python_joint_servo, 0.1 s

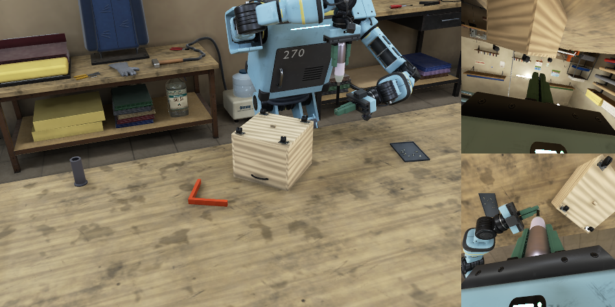R joints 131 17 -87 84 108 -100 67, 493 -51 1149, 0 0 -100, 3 -100 0, 32. L joints 62 28 -55 98 107 -36 122, 494 -44 967, 13 -98 -16, 99 13 0, 2. Torso joints 449. Base. Camera 1840 -810 1622, -85 23 -47, 28 96 -5
right.servo_j([2.282, 0.300, -1.524, 1.467, 1.881, -1.743, 1.171])
right.gripper.move(0.032)
left.servo_j([1.089, 0.491, -0.956, 1.710, 1.862, -0.633, 2.136])
left.gripper.move(0.002)
torso.move(0.449)
base.move(0.000, 0.000, 0.000)

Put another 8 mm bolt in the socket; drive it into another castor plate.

right.servo_j([2.278, 0.302, -1.523, 1.472, 1.880, -1.740, 1.174])
right.gripper.move(0.000)
left.servo_j([1.089, 0.492, -0.956, 1.712, 1.861, -0.632, 2.137])
left.gripper.move(0.000)
